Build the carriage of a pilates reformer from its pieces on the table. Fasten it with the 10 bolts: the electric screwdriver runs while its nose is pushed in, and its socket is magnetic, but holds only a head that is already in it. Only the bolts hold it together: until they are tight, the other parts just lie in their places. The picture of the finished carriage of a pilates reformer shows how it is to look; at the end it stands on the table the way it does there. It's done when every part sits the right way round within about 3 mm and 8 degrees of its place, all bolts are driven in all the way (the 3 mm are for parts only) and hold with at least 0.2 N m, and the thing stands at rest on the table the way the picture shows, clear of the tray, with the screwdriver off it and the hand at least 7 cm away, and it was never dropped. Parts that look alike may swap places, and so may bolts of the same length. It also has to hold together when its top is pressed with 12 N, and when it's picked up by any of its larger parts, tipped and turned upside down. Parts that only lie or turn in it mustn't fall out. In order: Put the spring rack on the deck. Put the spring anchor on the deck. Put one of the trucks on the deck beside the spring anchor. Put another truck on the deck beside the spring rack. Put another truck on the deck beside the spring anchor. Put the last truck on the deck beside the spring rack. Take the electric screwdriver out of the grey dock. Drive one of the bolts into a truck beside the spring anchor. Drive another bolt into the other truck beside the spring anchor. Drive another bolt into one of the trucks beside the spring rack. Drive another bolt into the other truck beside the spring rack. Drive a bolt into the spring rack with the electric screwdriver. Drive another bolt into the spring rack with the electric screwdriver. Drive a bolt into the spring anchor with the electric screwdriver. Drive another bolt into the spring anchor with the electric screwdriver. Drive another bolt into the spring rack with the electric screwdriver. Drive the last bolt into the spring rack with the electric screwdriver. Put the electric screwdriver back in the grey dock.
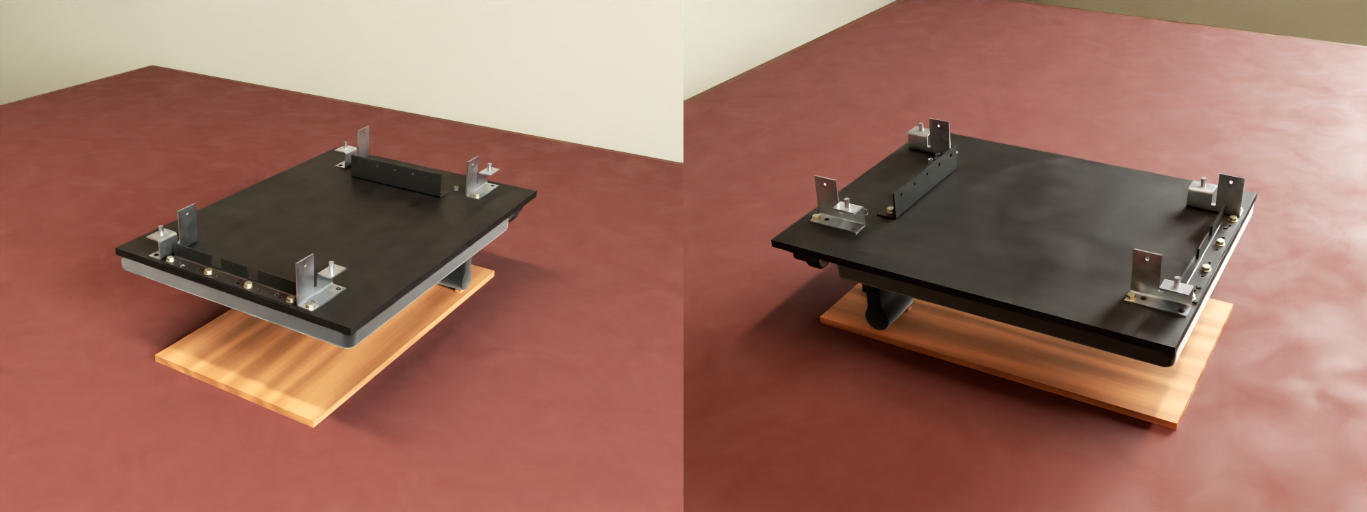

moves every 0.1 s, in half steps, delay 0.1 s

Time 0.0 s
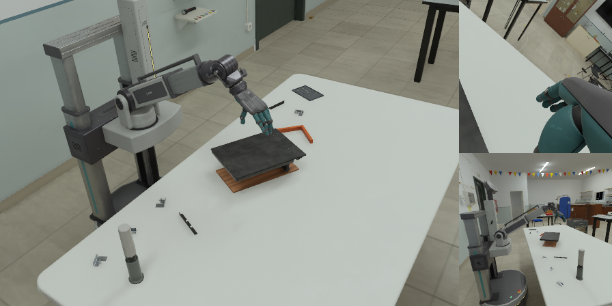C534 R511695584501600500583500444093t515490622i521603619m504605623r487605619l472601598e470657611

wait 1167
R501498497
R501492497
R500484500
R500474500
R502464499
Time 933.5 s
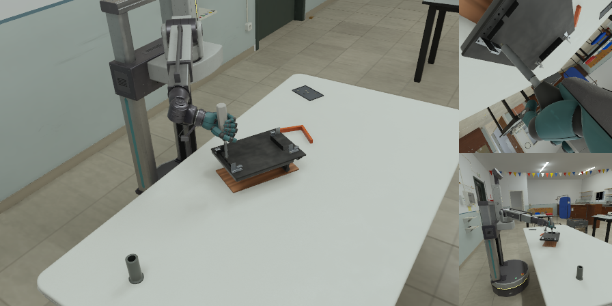C534 R492705580572510431560542568000t537565602i519531574m505528574r491526569l479527569e441682622

R484502456507514508500
R491500473503510505500
R497500488502506503500m501500498
Rr500503484
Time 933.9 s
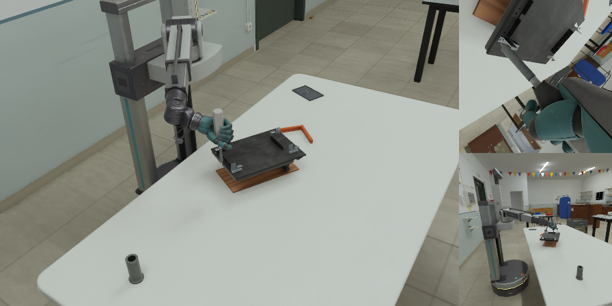C534 R488706571565515426564542564000t537565602i519531574m505529574r491526569l479527569e439681617

hold
R503498501502500503500
hold
hold
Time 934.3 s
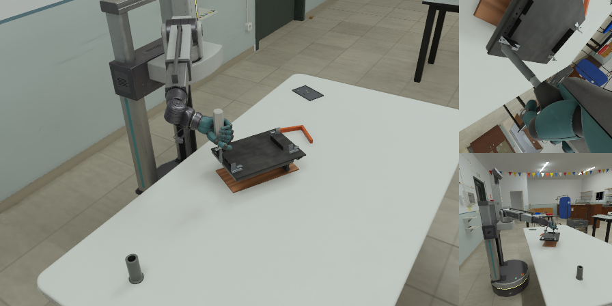C534 R488706571565516425564542564000t537565602i519531574m506529574r491526569l479527569e439681617

R503498501503500501500
hold
hold
hold
hold
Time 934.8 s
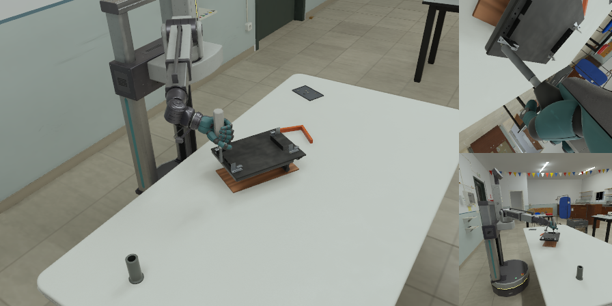C534 R488706571565516425564541565000t537565602i519531574m506529574r491526569l479527569e439680617

hold
Rm500500499
Rr501503483
hold
hold
Rt497505497
Rm499501498
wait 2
Rr500503484
Rm500500498
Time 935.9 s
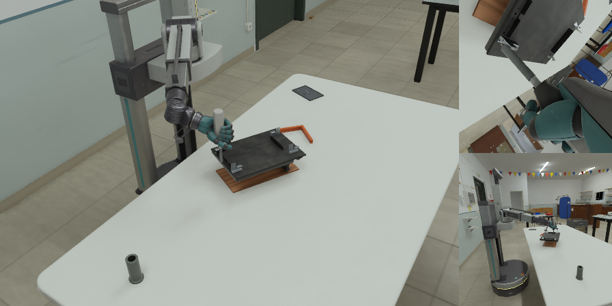C534 R488706571565516425564541565000t536565601i519531574m506529574r492526569l479527569e439680617

hold
hold
Rm501499498
hold
Rt498505497
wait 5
Rr499503483
hold
hold
hold
hold
Rt498506497
Rm500500498
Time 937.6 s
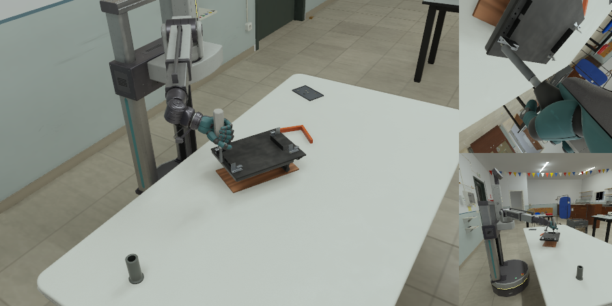C534 R488706571565516425564541565000t536565601i519531574m506529574r491526569l479527569e439680617

Rr500503483
hold
Rl502500485
hold
hold
Rl503501485
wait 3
Rl503501484
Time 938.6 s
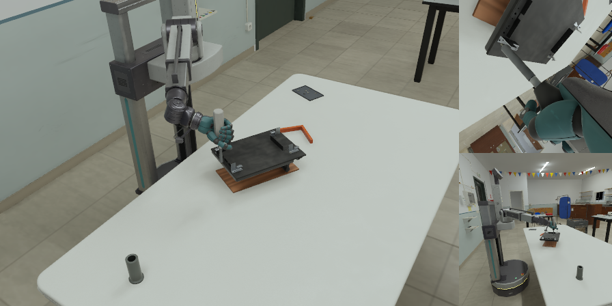C534 R488706571565516425564541565000t537565602i519531574m506529574r492526569l479527569e439680617

hold
hold
Ri500500491m499500498r501503484
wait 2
Ri500499491l504501484
Rm500500498
hold
Rm501500498r500503483l503501484
Ri501499491l503500485
Rl503501484
hold
Rl503500485
Rt497506497
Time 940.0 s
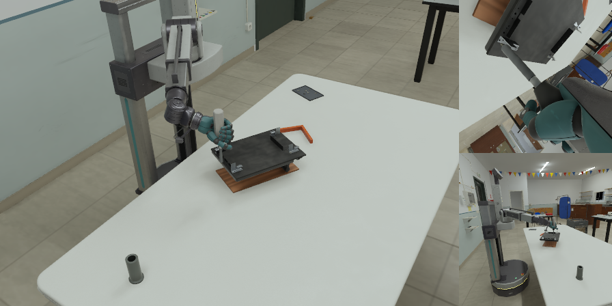C534 R488706571565516425564541565000t537565602i519532573m506529574r492526569l479527569e439680617

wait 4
Rl504501485
hold
Rr499503484
hold
hold
Rt498506496l503501484
hold
Rm500499498l503500485
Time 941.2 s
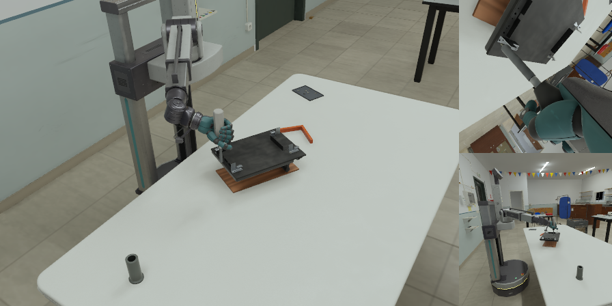C534 R488706571565516425564541565000t537565602i519532573m506529574r491526569l480527569e439680617

hold
Ri500498491
Rr500503483
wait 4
Ri501499491
Rm500500498
hold
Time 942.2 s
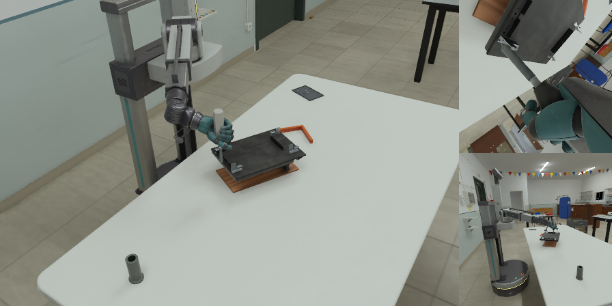C534 R488706571565516425564541565000t537565602i519531574m506528574r492526569l479527569e439680617

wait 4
Rt497506497r501503484
hold
hold
Rm500501498
hold
hold
Rr500503483
hold
hold
Rm500500498
Rl504501485
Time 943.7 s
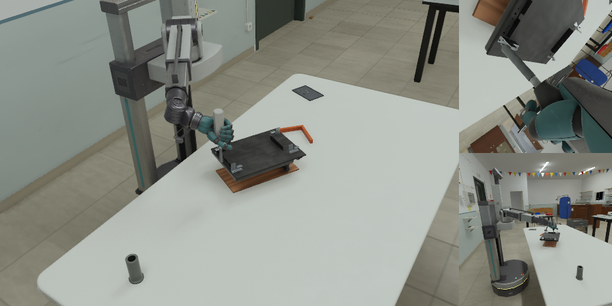C534 R488706571565516425564541565000t536565602i519531574m505529574r492526569l479527569e439680617

Rm500499498
Rt497506496
hold
R506500499
R519500501
R533502502l503501485
R549510501501498502500t498505497
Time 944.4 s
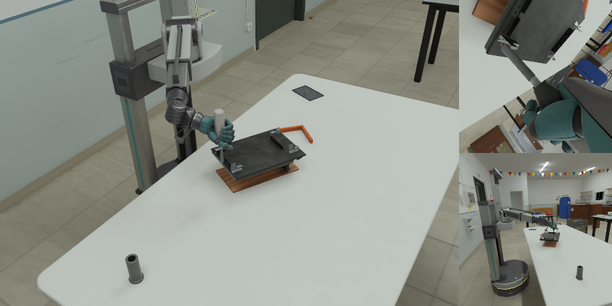C534 R490706571565516425564541565000t536566601i519531574m505529574r492526569l480527569e441681616

R552520502
R532532503r499503484
R513538502
R503534501
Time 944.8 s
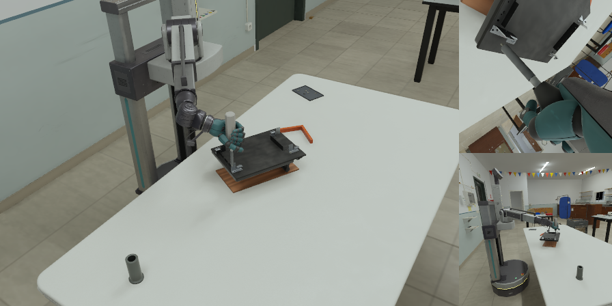C534 R499711572565517426563542565000t536565601i519531574m505529574r492526569l479527569e448684616

R501522502l503501485
hold
hold
hold
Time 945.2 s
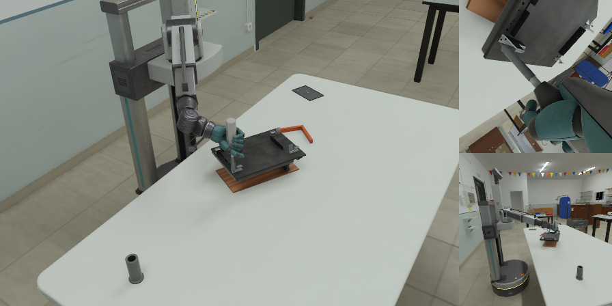C534 R499716572565516426564542565000t537565601i519531574m505529574r491526569l479527569e448689616

Ri500499491r500503483
hold
Rl502501485
hold
hold
Rl503501485
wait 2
Ri501499491
Rl503501484
Rm501500498
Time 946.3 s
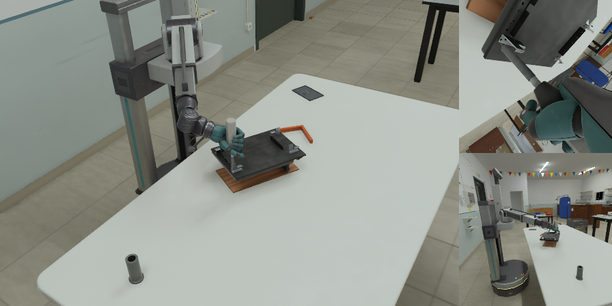C534 R499716572565517426563542565000t536565601i519531574m505529574r492526569l479527569e448689616

hold
Rr501503484
hold
Rt498505498
Rm500500498
hold
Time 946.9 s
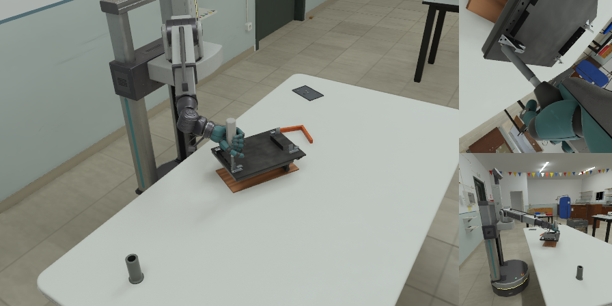C534 R499716572565517426563542565000t537565602i519531574m506529574r492526569l479527569e448689616

hold
Rr500503483
Rm499500498
Rt497506496
hold
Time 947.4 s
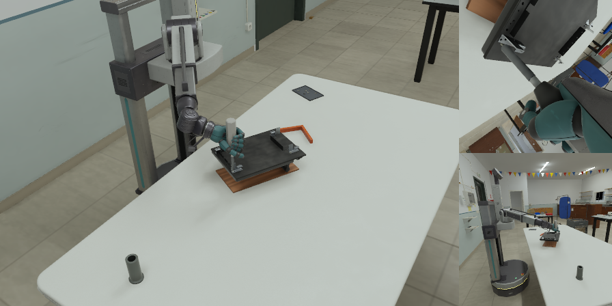C534 R499716572565517426563542565000t537565603i519531574m506529574r492526569l479527569e448689616

hold
Rl504501484
hold
hold
Rm501500498l503501484
Rl503500484
Rr499503483
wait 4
